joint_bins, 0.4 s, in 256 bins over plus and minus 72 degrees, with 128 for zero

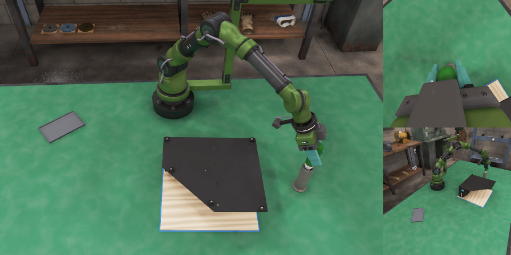R joints -38 35 3 77 2 48 -46, 426 419 177, 21 45 -87, 90 -43 0, 40. Camera 1041 -29 1005, -67 7 -74, 8 100 3

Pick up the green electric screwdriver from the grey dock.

127 124 126 114 119 149 127 83
